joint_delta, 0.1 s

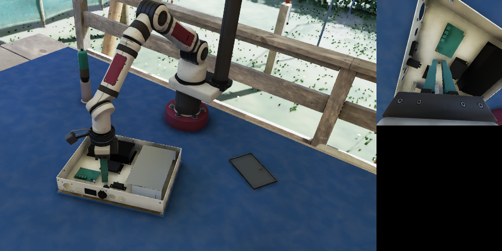R joints 0 48 91 -12 47 -144, 448 -3 30, 0 -1 -100, -75 -66 1, 12. Camera 969 546 768, -71 -39 -58, -54 84 9

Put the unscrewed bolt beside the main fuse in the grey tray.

R500500500500500535500
